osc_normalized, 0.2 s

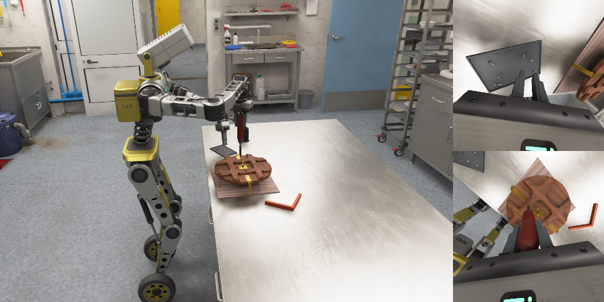R 461 -105 283, 0 0 -100, 87 -50 0, 31. L 413 192 58, 3 -44 -90, 17 -88 44, 15. Base. Camera 214 -1779 926, 10 90 -42, 99 -11 -1

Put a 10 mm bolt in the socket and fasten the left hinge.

[0.001, 0.000, -0.015, 0.000, 0.000, 0.000, 1.00, -0.014, 0.119, -0.052, 0.266, 0.142, 0.428, 0.84, 0.000, 0.000, 0.000]
